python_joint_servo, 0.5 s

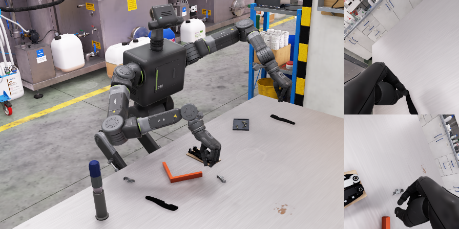R joints 72 47 -58 102 47 -79 18, 584 -245 57, 4 -29 -96, 92 40 -8, 0, tips 15 36 123, 16 56 124, 6 44 73, -10 40 64, -21 39 58. L joints 132 60 -125 106 75 -54 51, 560 309 132, 0 0 -100, -100 0 0, 0, tips 7 -49 122, 18 -43 123, 6 -44 74, -10 -41 66, -21 -39 60. Torso joints 180. Base. Camera 1520 -1324 973, -65 62 -44, 71 70 -5
right.servo_j([1.257, 0.812, -1.018, 1.777, 0.826, -1.382, 0.311])
right.gripper.move(0.000)
right.move_thumb(0.015, 0.036, 0.123)
right.move_index(0.016, 0.056, 0.124)
right.move_middle(0.006, 0.044, 0.073)
right.move_ring(-0.010, 0.040, 0.064)
right.move_little(-0.021, 0.039, 0.058)
left.servo_j([2.306, 1.055, -2.182, 1.853, 1.308, -0.938, 0.899])
left.gripper.move(0.000)
left.move_thumb(0.007, -0.049, 0.122)
left.move_index(0.018, -0.043, 0.123)
left.move_middle(0.006, -0.044, 0.074)
left.move_ring(-0.010, -0.041, 0.066)
left.move_little(-0.021, -0.039, 0.060)
torso.move(0.180)
base.move(0.000, 0.000, 0.000)

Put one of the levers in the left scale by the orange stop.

right.servo_j([1.218, 0.830, -0.930, 1.551, 1.217, -1.118, -0.205])
right.gripper.move(0.006)
right.move_thumb(0.015, 0.032, 0.124)
right.move_index(0.015, 0.061, 0.126)
right.move_middle(0.006, 0.044, 0.074)
right.move_ring(-0.010, 0.040, 0.066)
right.move_little(-0.021, 0.039, 0.059)
left.move_thumb(0.015, -0.043, 0.124)
left.move_index(0.017, -0.050, 0.125)
left.move_ring(-0.010, -0.041, 0.065)
